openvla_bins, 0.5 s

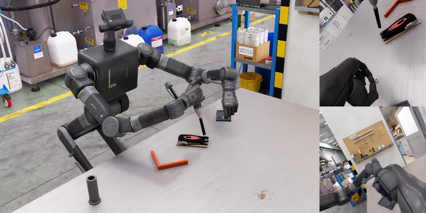R 149 -80 1841, -1 -19 98, 91 -40 -7, 0, tips 55 100 78, 21 42 79, 5 39 78, -11 38 78, -29 50 79. L 332 59 1968, 5 91 42, 8 -42 90, 0, tips 18 -40 106, 19 -54 107, 7 -45 63, -10 -43 56, -22 -42 51. Base. Camera 973, -5 -90 -44

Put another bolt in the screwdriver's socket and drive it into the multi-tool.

100 149 172 74 103 89 0 128 128 128 128 128 128 128 128 128 128 128 128 128 128 128 112 180 86 135 181 152 1 128 128 128 128 128 128 128 128 128 128 128 128 128 128 128 128 128 128
